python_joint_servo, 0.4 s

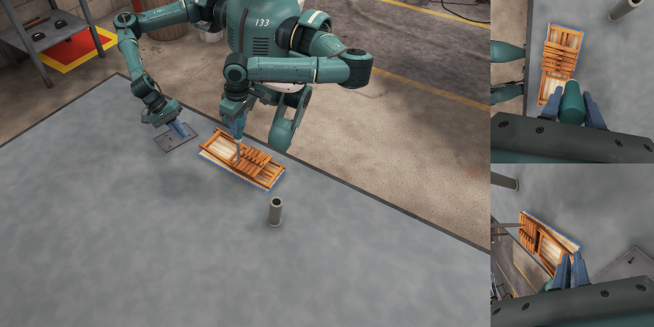R joints 84 38 -98 95 -65 53 13, 459 -43 859, -10 60 -79, 50 -66 -56, 7. L joints 114 44 -103 107 -73 89 -29, 430 178 994, -1 0 -100, 100 1 -1, 34. Torso joints 336. Base. Camera 1038 621 1704, -53 -37 -76, -57 82 0
right.servo_j([1.470, 0.664, -1.705, 1.651, -1.136, 0.933, 0.220])
right.gripper.move(0.007)
left.servo_j([1.983, 0.766, -1.796, 1.870, -1.274, 1.551, -0.503])
left.gripper.move(0.034)
torso.move(0.336)
base.move(0.000, 0.000, 0.000)

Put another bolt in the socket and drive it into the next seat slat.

right.servo_j([1.718, 0.681, -1.971, 1.813, -1.386, 1.067, 1.162])
right.gripper.move(0.009)
left.servo_j([1.983, 0.768, -1.794, 1.869, -1.273, 1.550, -0.506])
left.gripper.move(0.000)
